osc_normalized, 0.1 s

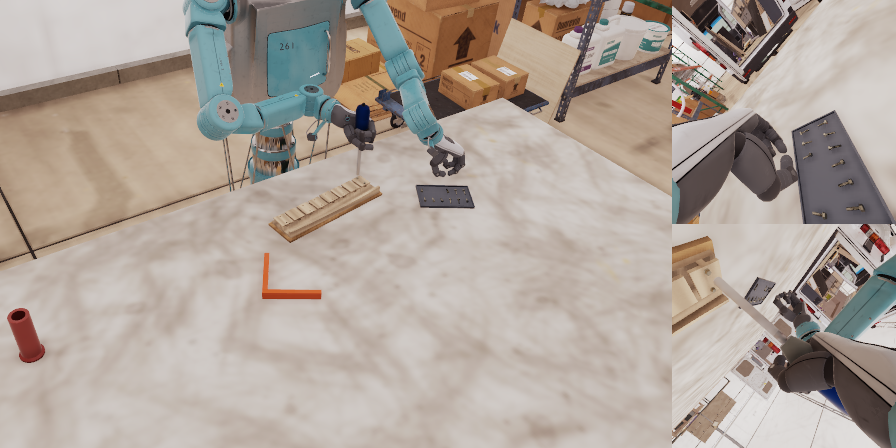R 486 -13 172, 94 -34 -5, 34 94 -2, 0, tips 37 63 103, 20 34 73, 6 33 72. L 570 206 44, 0 0 -100, -21 -98 0, 0, tips 18 -36 106, 19 -58 108, 6 -44 74. Base. Camera 1548 -922 1060, -61 47 -64, 57 82 6

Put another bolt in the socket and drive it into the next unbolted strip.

[0.000, 0.000, 0.000, 0.000, 0.000, 0.000, 1.00, 0.000, 0.000, 0.000, 0.000, 0.000, 0.000, 0.000, 0.000, 0.000, 0.010, 0.003, -0.028, 0.000, 0.000, 0.000, 1.00, 0.000, 0.000, 0.000, 0.000, 0.000, 0.000, 0.000, 0.000, 0.000, 0.000, 0.000, 0.000]
